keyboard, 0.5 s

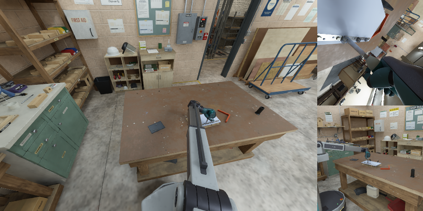R 486 709 595, 41 12 -91, 88 21 42, 0, tips 37 65 102, 19 31 74, 5 28 74, -8 26 68, -20 27 68. Base. Camera 872, 0 67 74, 100 0 0

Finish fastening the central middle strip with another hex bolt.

> r35 w2 index -1 1 0
